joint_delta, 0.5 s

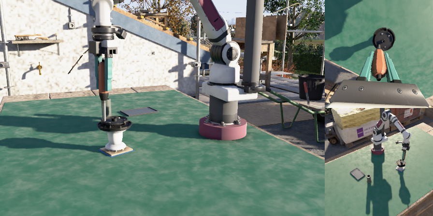R joints -5 26 89 -22 73 -45, 432 31 209, 3 -2 -100, -50 87 -3, 29. Camera 615 1044 391, -33 -91 -24, -94 34 -1

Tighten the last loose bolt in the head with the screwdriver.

R500503505504490503471
